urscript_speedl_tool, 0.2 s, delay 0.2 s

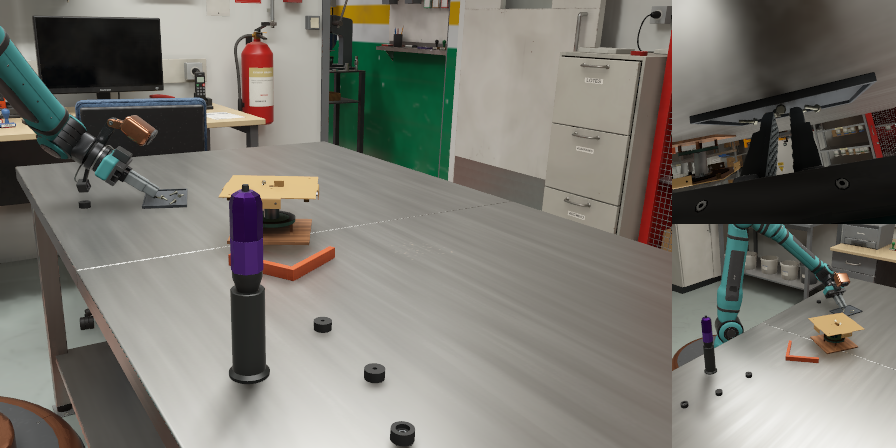R -412 375 1467, 82 56 9, -12 0 99, 13. Base. Camera 398, 1 29 96, 100 -2 0

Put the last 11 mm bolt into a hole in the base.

speedl(in_tool([0.009, -0.002, 0.006, 0.00, 0.00, 0.00]), a=5)
rq_move(224)
set_base([0.000, 0.000, 0.00])
